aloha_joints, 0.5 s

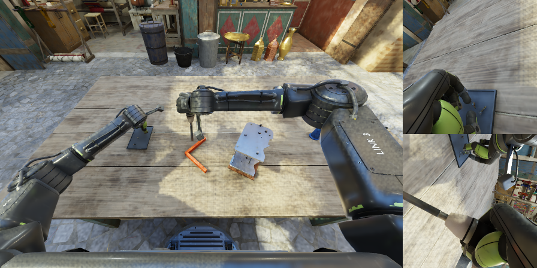R joints 92 15 -100 95 39 -57 1, 582 36 171, 73 -31 -61, 24 95 -20, 0, tips 15 43 122, 21 50 125, 4 44 121, -12 47 122, -27 89 109. L joints 49 40 -56 89 21 -83 75, 584 292 30, 5 3 -100, -82 -57 -5, 4, tips 17 -33 106, 18 -61 108, 6 -44 74, -10 -40 66, -21 -39 59. Torso joints 368. Base. Head 0 50. Camera 101 2 573, 64 0 -77, 0 -100 0
[0.860, 0.695, -0.973, 1.560, 0.371, -1.442, 1.303, 0.05, 0.017, -0.033, 0.106, 0.018, -0.061, 0.108, 0.006, -0.044, 0.074, -0.010, -0.040, 0.066, -0.021, -0.039, 0.059, 1.600, 0.269, -1.742, 1.664, 0.684, -1.003, 0.022, 0.00, 0.015, 0.043, 0.122, 0.021, 0.050, 0.125, 0.004, 0.044, 0.121, -0.012, 0.047, 0.122, -0.027, 0.089, 0.109, 0.368, 0.000, 0.000, 0.000, 0.001, 0.872]

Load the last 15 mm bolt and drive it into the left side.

[0.859, 0.695, -0.973, 1.561, 0.371, -1.442, 1.304, 0.04, 0.017, -0.033, 0.106, 0.018, -0.061, 0.108, 0.006, -0.044, 0.074, -0.010, -0.040, 0.066, -0.021, -0.039, 0.059, 1.480, 0.403, -1.688, 1.863, 0.381, -0.973, 0.236, 0.00, 0.019, 0.064, 0.114, 0.018, 0.022, 0.110, 0.004, 0.043, 0.121, -0.012, 0.047, 0.122, -0.027, 0.089, 0.109, 0.368, 0.000, 0.000, 0.000, 0.001, 0.872]
